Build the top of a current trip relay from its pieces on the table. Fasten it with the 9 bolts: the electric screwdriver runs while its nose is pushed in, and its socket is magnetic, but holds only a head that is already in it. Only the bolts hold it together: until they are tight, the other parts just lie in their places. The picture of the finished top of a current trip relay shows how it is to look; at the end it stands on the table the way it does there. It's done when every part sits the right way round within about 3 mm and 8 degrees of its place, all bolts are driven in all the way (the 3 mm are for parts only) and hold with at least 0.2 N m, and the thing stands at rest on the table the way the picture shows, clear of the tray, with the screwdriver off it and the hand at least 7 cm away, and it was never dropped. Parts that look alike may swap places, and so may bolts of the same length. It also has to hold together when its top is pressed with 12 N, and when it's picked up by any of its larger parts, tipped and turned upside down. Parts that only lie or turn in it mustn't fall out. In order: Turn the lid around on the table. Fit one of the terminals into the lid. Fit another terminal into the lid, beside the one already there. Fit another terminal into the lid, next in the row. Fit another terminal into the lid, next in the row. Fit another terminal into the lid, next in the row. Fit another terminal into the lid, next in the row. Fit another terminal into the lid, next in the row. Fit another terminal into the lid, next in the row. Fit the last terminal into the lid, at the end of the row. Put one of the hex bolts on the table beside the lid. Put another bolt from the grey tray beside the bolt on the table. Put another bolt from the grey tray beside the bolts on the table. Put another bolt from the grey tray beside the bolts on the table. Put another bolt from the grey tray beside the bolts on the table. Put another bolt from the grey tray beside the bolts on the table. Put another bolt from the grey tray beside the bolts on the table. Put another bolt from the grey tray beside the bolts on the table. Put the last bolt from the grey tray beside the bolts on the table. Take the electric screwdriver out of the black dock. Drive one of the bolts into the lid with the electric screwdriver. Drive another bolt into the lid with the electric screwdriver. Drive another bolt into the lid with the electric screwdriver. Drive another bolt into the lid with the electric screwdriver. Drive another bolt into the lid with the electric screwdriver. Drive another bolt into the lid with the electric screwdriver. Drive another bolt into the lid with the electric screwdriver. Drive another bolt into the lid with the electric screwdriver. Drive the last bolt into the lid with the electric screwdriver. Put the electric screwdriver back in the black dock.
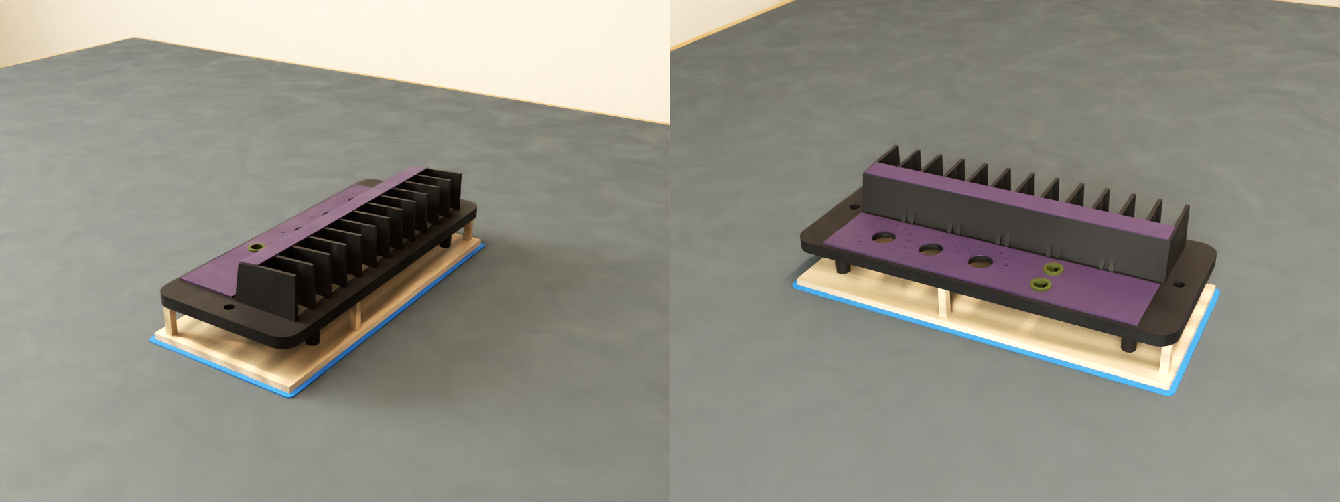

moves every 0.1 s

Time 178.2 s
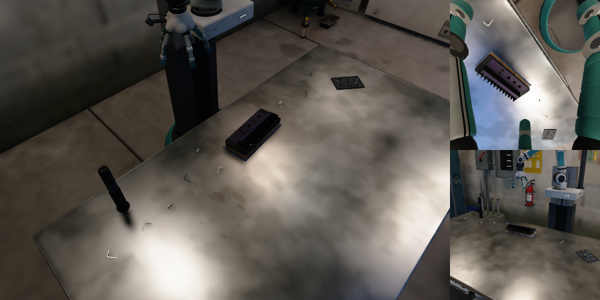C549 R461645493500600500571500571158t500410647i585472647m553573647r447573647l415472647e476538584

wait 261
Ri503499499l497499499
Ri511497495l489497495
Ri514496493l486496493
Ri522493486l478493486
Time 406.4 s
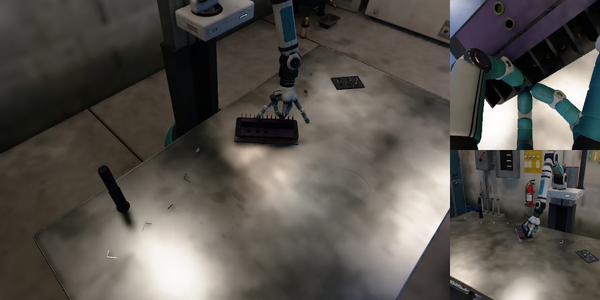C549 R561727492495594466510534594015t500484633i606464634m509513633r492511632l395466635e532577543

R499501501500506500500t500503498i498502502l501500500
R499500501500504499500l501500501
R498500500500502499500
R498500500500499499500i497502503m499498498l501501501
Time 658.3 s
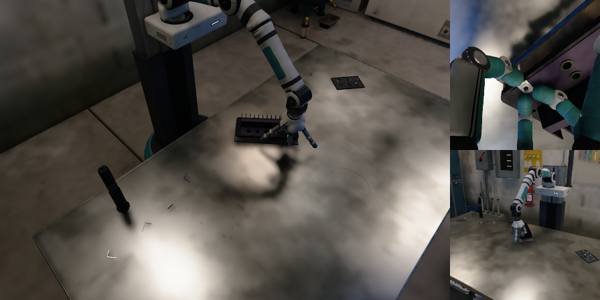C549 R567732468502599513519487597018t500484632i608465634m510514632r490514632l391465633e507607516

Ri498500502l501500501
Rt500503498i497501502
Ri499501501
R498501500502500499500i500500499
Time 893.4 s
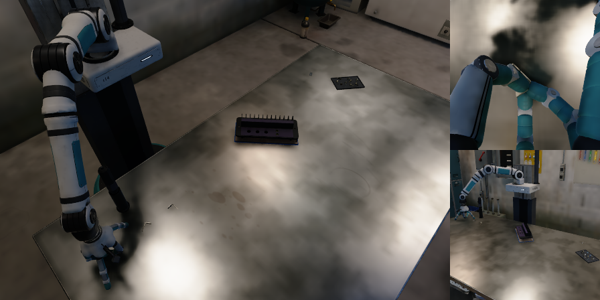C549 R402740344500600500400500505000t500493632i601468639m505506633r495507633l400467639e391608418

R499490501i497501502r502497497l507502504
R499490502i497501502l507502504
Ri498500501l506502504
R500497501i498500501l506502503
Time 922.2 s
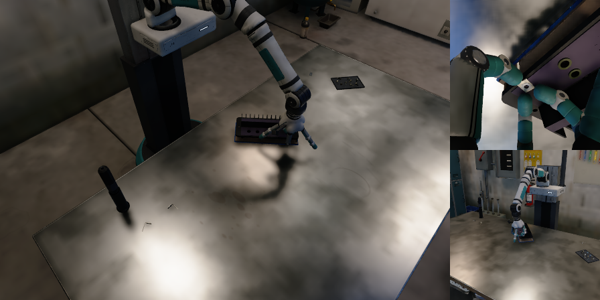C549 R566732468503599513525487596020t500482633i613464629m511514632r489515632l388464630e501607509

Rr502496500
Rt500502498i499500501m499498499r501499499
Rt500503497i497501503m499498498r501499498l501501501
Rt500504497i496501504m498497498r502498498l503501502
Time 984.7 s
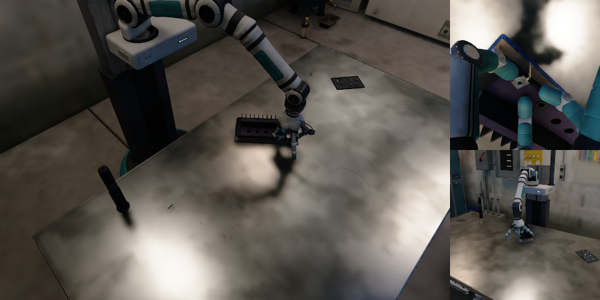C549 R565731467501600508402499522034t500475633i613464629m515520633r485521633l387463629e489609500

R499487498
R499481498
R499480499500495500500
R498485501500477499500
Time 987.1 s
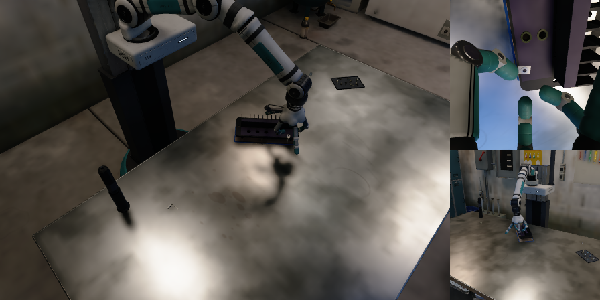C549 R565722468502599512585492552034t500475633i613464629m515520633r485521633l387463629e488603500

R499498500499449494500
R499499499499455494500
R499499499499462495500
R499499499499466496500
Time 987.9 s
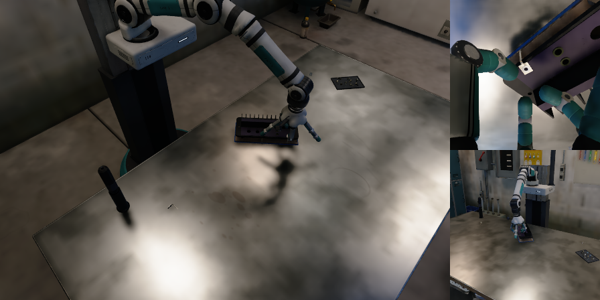C549 R567724467502599513514487598034t500475633i613464629m515520633r485521633l387463629e488606499

R503504499
R501502499
hold
hold
hold
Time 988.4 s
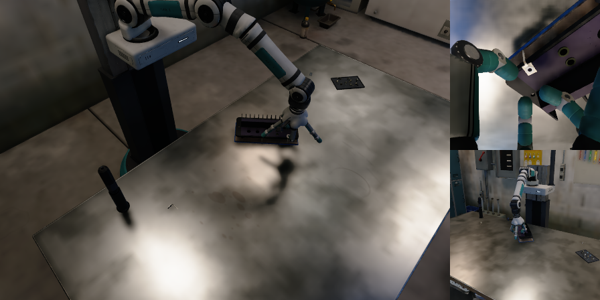C549 R568725467502599513514487598034t500475633i613464629m515520633r485521633l387463629e489609499

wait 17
R498499500t500502500m499498500r501498500
R498502500500502500500t500503498i499500501m499499499r501498499l501501501
R497506500500504500500t500506497i496501504m497497498r503496498l503501503
R495510501500506500500t500508495i494502505m496495496r504495496l506502506
R494512502501507500500t500499501i501500499m500500501r500500501l499500499
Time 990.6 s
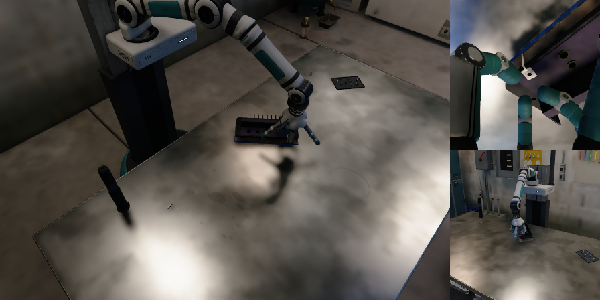C549 R567728467503599512519487597026t500480630i610464632m513518631r488517631l389464631e489609499

R495511502501505500500m501501502
R497509502500503500500r498502502
R498505501i502499498
R499503501
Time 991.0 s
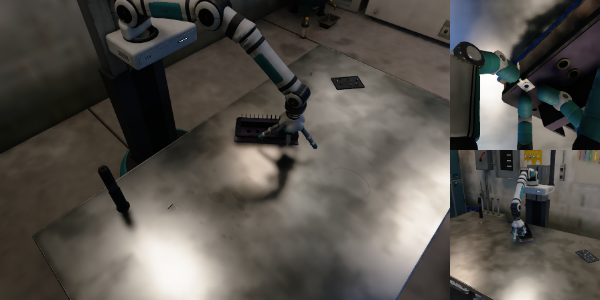C549 R566732468503599513525487596030t500477632i613464629m513518633r487518633l387464629e489611498

R499501500
hold
hold
Rt500502500m499499500r501499500
Rt500505500m497496500r503496500
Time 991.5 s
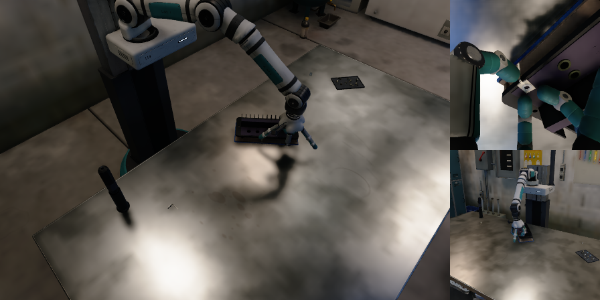C549 R566732468503599513525487596029t500477633i613463629m513518632r487518632l387463629e489612498

Rt500505500
Rt500505500m497496500
Rt500504500m497497500r503497500
Rt500502498i499500501m499499499r501499499l501500501
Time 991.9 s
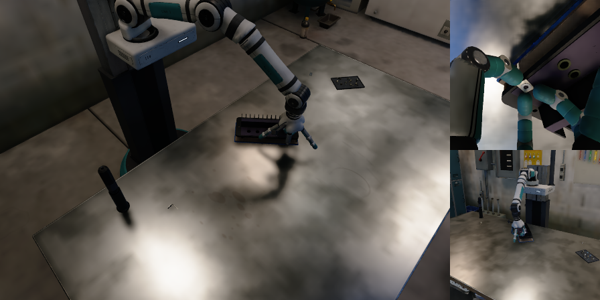C549 R566732468503599513525487596019t500483633i613463629m510514632r489514632l387463629e489612498

Rt500504496i496501504m498497497r503497497l505501504
Rt500507494i494502505m496494495r504494495l506502505
Ri494502505l506502505
Ri494502505l506502505
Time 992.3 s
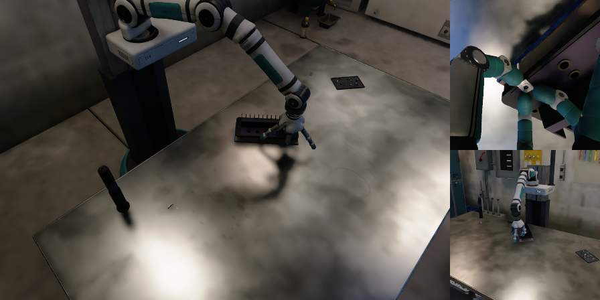C549 R566732468503599513525487596019t500482632i607465634m510514632r489514632l393465634e489612498

Ri494502505l506502505
Ri494502505l506502505
Ri494502504l506502504
R499500500503500499500i494502504l506502504
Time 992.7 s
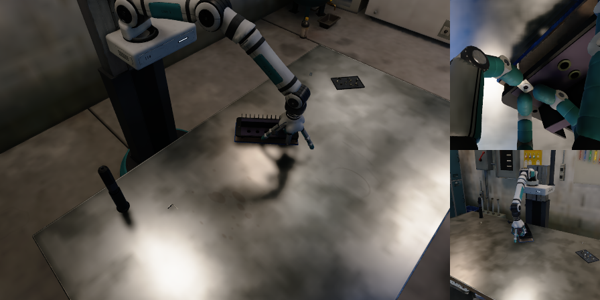C549 R566732468503599513525487596019t500482632i600467639m510514632r489514632l400467639e489612498

R499500500505500498500i495502503l506502504
R499500500506500498500i494502504l506502504
R499500500505500498500l505502503
R499500500503500499500t500506496i495502503r504495497l503501501
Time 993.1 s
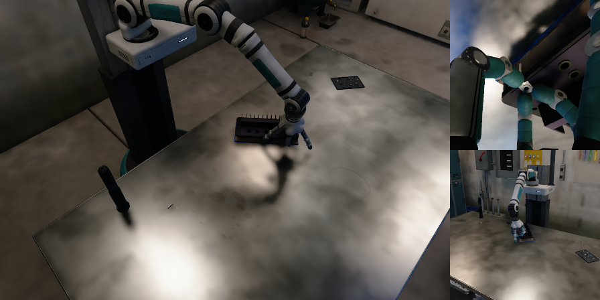C549 R566732468505598520524479595016t500484631i596468642m510512631r490514631l405469643e488614496

Rt500506496i498502501r504495497
R499499501t500506496m496496497l502500501
R498498501i498502501l504501502
Ri497502502r504494496
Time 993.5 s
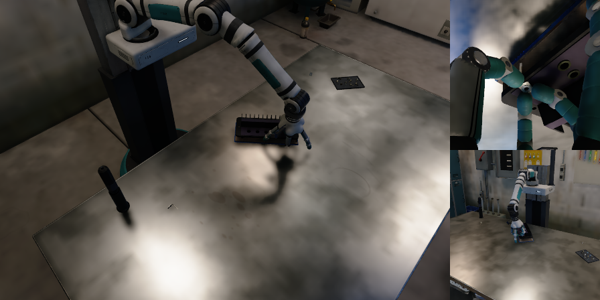C549 R566732468505598521524478595016t500484631i593468643m510512631r490513632l409470645e488614496

R498497500l502501501
R499497500t500506496i497502501r505494496l501501500
Rt500507496i499502501
R499498501i499502501
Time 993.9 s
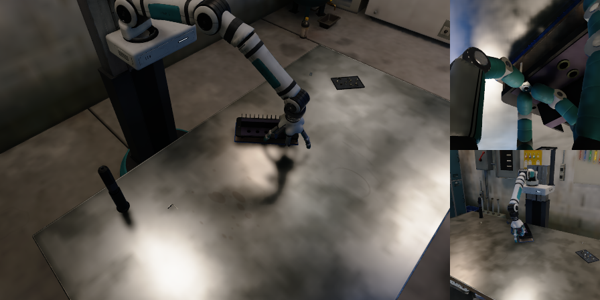C549 R566732468505598521524478595015t500485632i592468644m510512631r490513632l411471645e488614496

Ri498503501r505494495
Ri499502501
R499498500497501501500t500506496m496497497r504494496
R499498500492501502500t500505496i498503501m497497498r504495496
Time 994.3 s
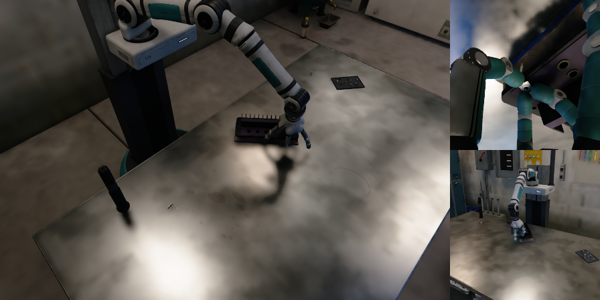C549 R566732468505598518524482595015t500485632i591469644m510512631r490513632l411471645e488613496

R499499500493500502500i499502500
R498501500t500504497i500501500m498498498r503496497
Rt500502499i501500500m499499499r501498499
Rt500499500i499500501m500500499r500501500
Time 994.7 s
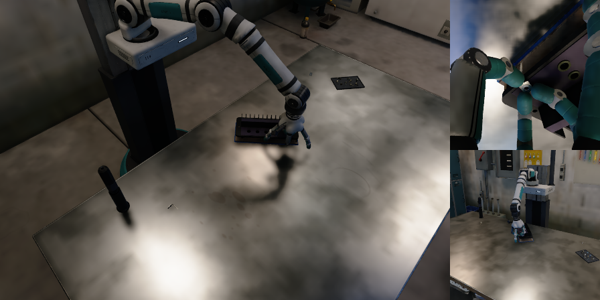C549 R566732467503599513524486596015t500485632i591469644m510512632r490513632l411471645e489612498

Ri500499500m500501500
Rm501501500r499501500
Rt500498500m501502500r499502500
Rt500497500i501500500m502503500r498503500
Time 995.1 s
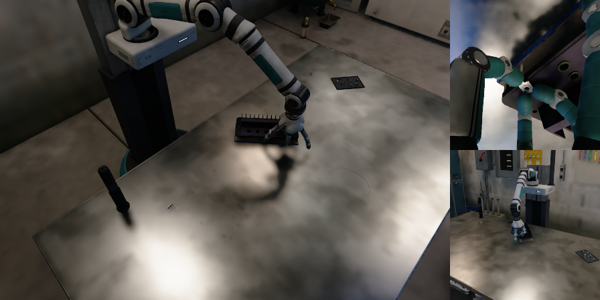C549 R566732467503599513524486596018t500483632i591468645m511513631r489514632l411471645e489612498

Rm502503500r497503501
Rm501502500r497503501
hold
Rt500499500r498503501
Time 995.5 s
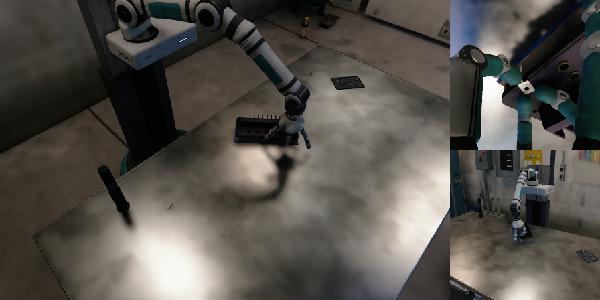C549 R566732467503599513524486596023t500481632i591469645m512515631r487517632l411471645e489612498

Rt500495500i508498495m502504500r497506501l491497495
R499499499i514497491m502504501r497506501l484495491
R498499499m502504501r497506501l486495492
R497498499i511498492l488496492
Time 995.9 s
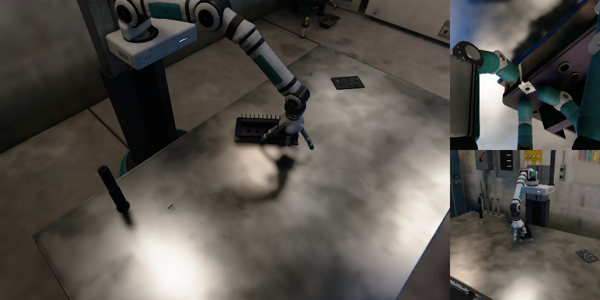C549 R566732467503599513524486596033t500476632i603466637m514519632r484522633l397467637e489612498

R498497500i509498493l490496492
R499497500i508498493r500499500l492497493
R500495500r502497500l494498495
R501493499
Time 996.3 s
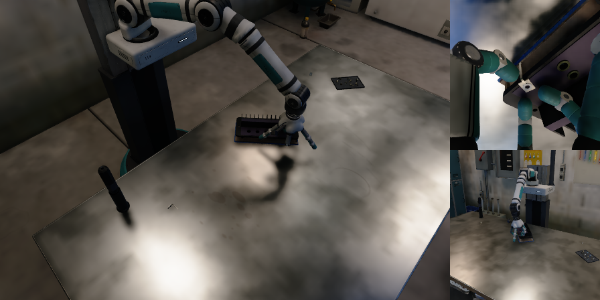C549 R566731467503599513524486596034t500476632i610464632m514519632r484522633l388464630e489611498

R501491499i503499497
R501490500
R501490500
R501490500
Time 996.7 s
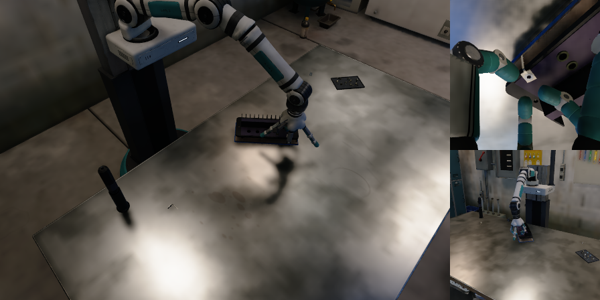C549 R567728467503599513524486596033t500476632i611464631m514519632r485520633l387463629e489610498

R501493500
hold
hold
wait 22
R497499501501499500500
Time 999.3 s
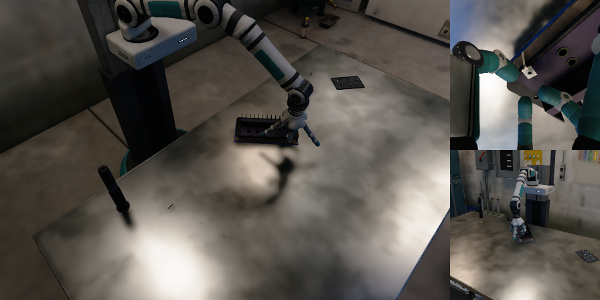C549 R567726467503599513524486596033t500476632i611464631m514519632r485520633l387463629e489609498

R495499502504496499500i502499498m500499500r501499499
R492500505507493498500
R489500507509490498500t500504498i500500499m497496498r503496497l501500501
R489501507509490499500t500510494i497501503m494493495r505492495l504501504
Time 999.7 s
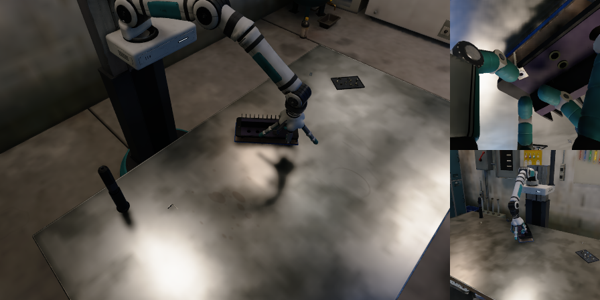C549 R565727468503598520517479596032t500476632i612464630m514519632r486520632l387463629e488609497

R491502505508492499500t500513491i494502505m492490492r507489492l507502506
R495504504504495499500t500510494i493502505m494492494r506492495l507502506
R498505502500498500500t500494505i500500499m503504504r497504504l499500499
R499506501498500500500i507498494l494498495
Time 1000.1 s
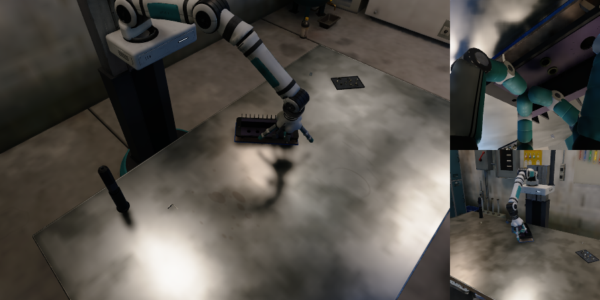C549 R563728471502596529507471596008t500489624i604466636m507510626r492510626l394465635e487612495

R500505500498500500500t500491507
R500503500497500500500i506498495
R502501501
R502499501498500500500r500500501
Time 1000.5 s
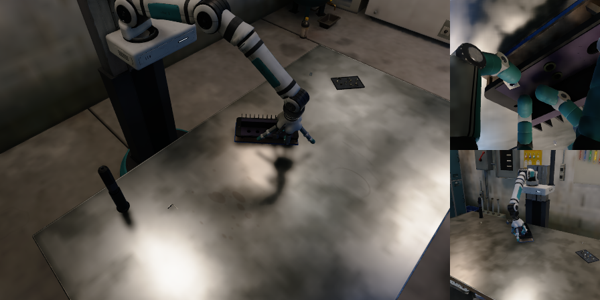C549 R563731471501597525507475597026t500479632i613464629m512517632r487517632l388464630e488613496

R502499500497500500500
R502499499497500500500
R502499500498500500500
R501499500498500500500
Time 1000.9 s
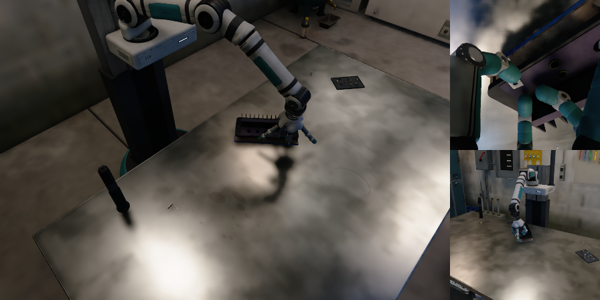C549 R565731470501598522507478597026t500478633i613463629m512517632r487517633l388464630e489613497

R501498500497500500500
R500496500497500500500
R499495500498500500500
R498492500498500500500
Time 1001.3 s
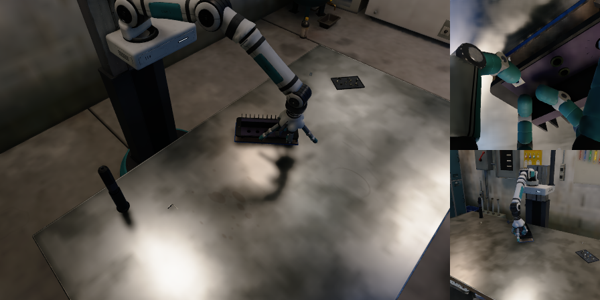C549 R565730470501598518507482598026t500478633i613463629m512517632r487517633l388464630e489611498

R499490500497500500500t500499500m501501501r500501500
R503489496497500500500t500496500m503504501r498503500
R506492492498500501500
R507493491498500501500m502503500
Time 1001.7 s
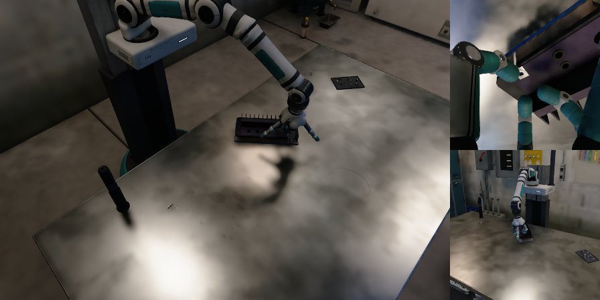C549 R566727469501599515507485599030t500476633i613463629m514519633r487519633l388464630e489610499

R505494494
R503495498
hold
hold
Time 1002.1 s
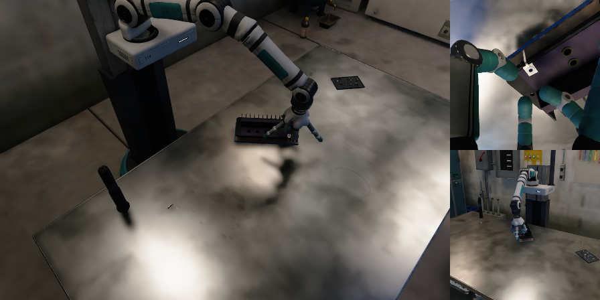C549 R569725467500599513507487599034t500475633i613463629m515521633r485520633l388464630e490612499

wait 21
R498499500t500502500m499498500r501498500
R497502500500502499500t500502499i499500501m499498499r501498499l499500499
R496505501500504499500t500505498i496501503m497497498r503496498l501500501
R494508502500505499500t500507496i494502505m496495496r504495496l504501504
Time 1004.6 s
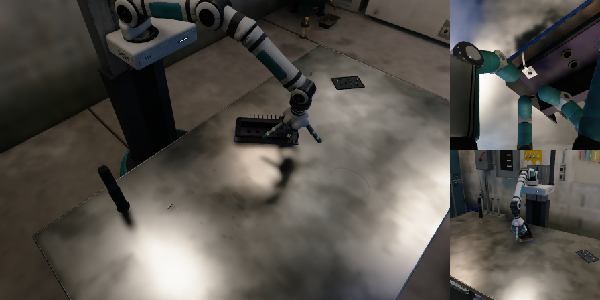C549 R568727467501599513510487599030t500477632i612463630m514519632r486518632l389464631e489612499

R494510502500506500500i494502505l507502506
R495510502500505500500t500498502i503499497m501501502r499502502l497499497
R497508502
R498505502l496499496
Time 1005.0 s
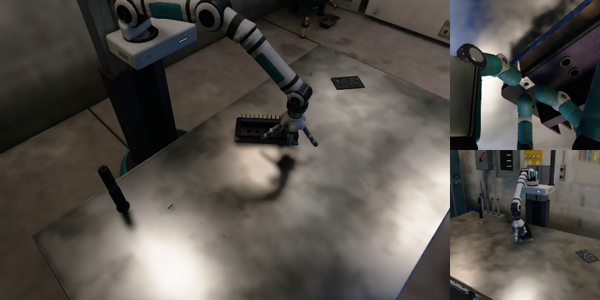C549 R567731468502599513516487598026t500479632i610464631m512517632r488517632l391464632e489612499

R498504501i503499498r499502501l496499496
hold
Rl496499496
Rt500502500m499499500r501498500
Rt500505500m497496500r503496500l497499497
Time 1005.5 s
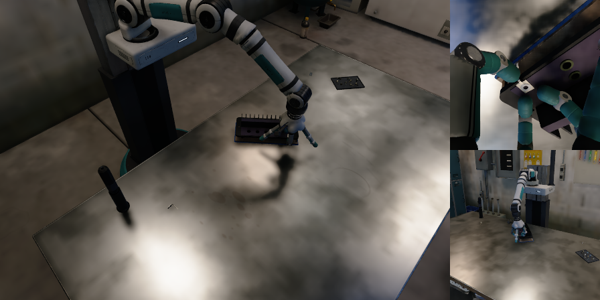C549 R567732468502599513516486598029t500478633i613463629m513518633r487519633l390464632e490613499

Rt500505500
Rt500505500m497496500r503496500
Rt500500499m500499500r500499500
Rt500503498i499501501m499498499r501498499l498499498
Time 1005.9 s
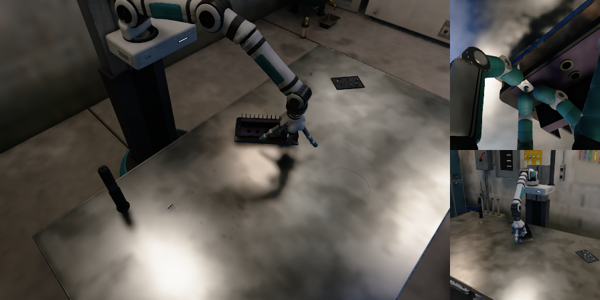C549 R567732468502599513516486598019t500483633i613463629m510514632r490515632l390464632e490613499

Rt500503497i497501503m498498498r501497498l500500499
Ri496501504l501500501
Rt500503499i495501504
Ri497501503r502498499
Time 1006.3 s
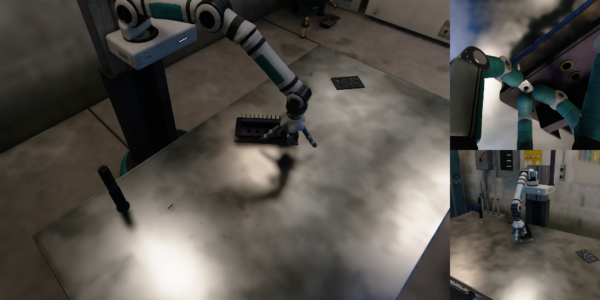C549 R567732468502599513516487598018t500483632i609464632m510514632r490514632l393465634e490613499

Ri498501502l500501500
R499499500502501499500t500503498i497501502l501500501
R499500500505501499500i499501501
R499500499506500499500l501500501
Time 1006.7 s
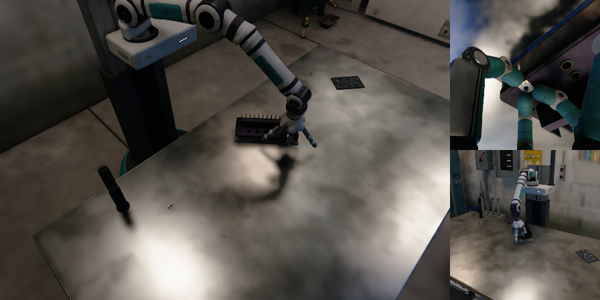C549 R567732468503599516517483597018t500484632i606466635m510514632r490514632l393465634e489614498

R499500499505499499500i498501501
R499500500503500499500i498500501
Rm498497498
R498499500t500502499i498500501l499500499
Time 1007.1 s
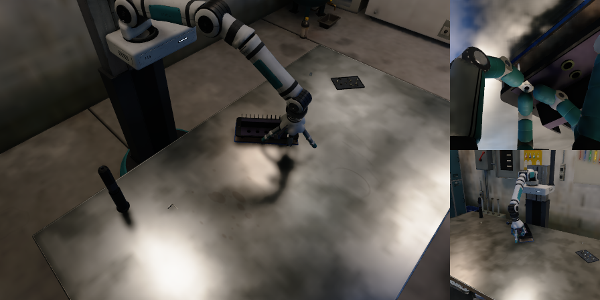C549 R567732468504598521516479596018t500484632i604466636m510515632r490515632l394465635e489616496

R498498500
R499497500
R499497500
hold
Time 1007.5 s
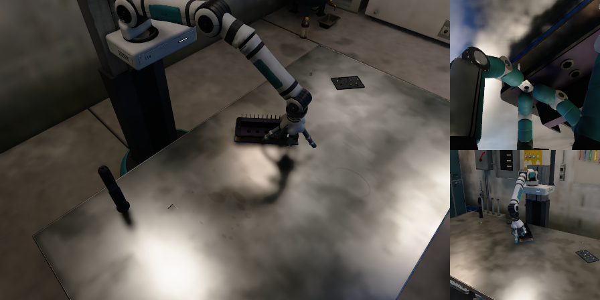C549 R567732468504598521516479596018t500483632i603466637m510514632r490514632l395466636e489616496

hold
Rt500503498m498498499
hold
hold
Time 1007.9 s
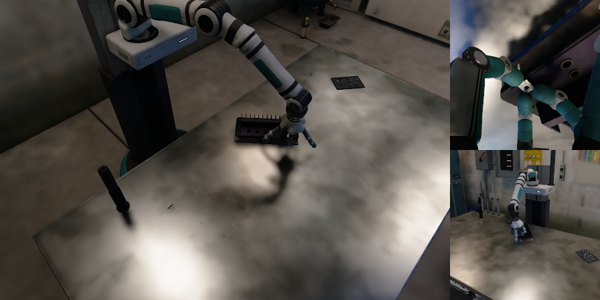C549 R567732468504598521516479596018t500483632i603466637m510514632r490514632l395466636e489615496

hold
hold
hold
hold
hold
hold
Rm498497498
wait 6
Rr502499499
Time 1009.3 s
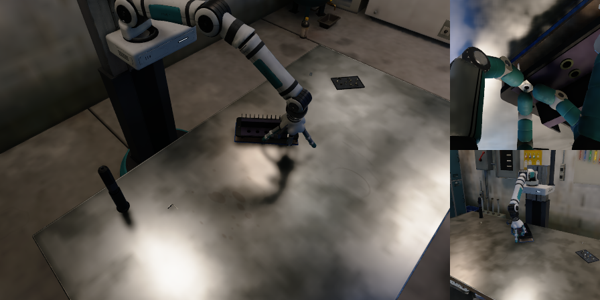C549 R567732468504598521516479596018t500484632i603466637m510514632r490514632l395466636e489616496

hold
hold
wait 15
Rm498497497
hold
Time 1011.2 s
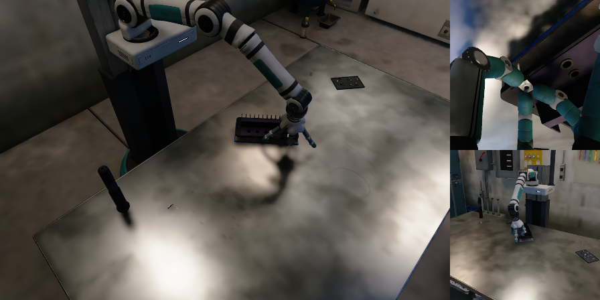C549 R567732468504598521516479596018t500484632i603466637m510514632r490514632l395466636e489616496

hold
R499497500
R499494500r502499499
R498488498
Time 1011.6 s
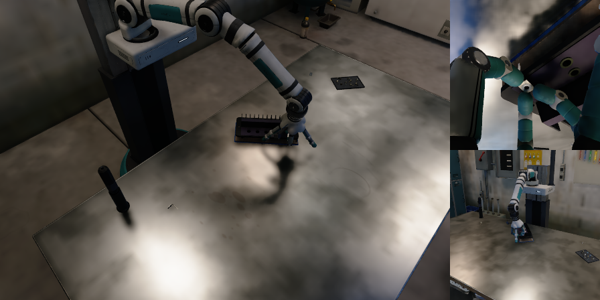C549 R567731468504598521516479596018t500484632i603466637m510514632r490514632l395466636e489615496

R496482498
R494476501
R492472505499499500500
R487471511494499501500
